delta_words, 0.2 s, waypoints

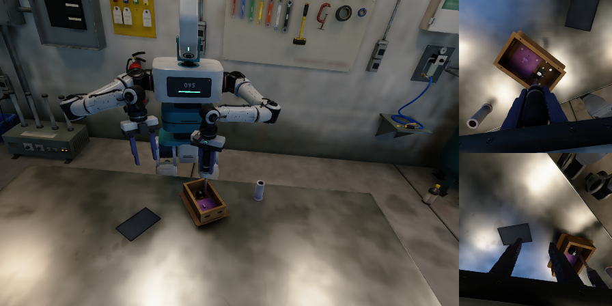R -279 626 841, 12 98 -17, 81 0 58, 60. L -37 674 864, 0 100 0, -96 0 28, 34. Base. Camera 855, 5 56 83, 100 -9 0

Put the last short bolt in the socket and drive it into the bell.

R down 1 L right 1 down 4 near 1 close 11 B500500500
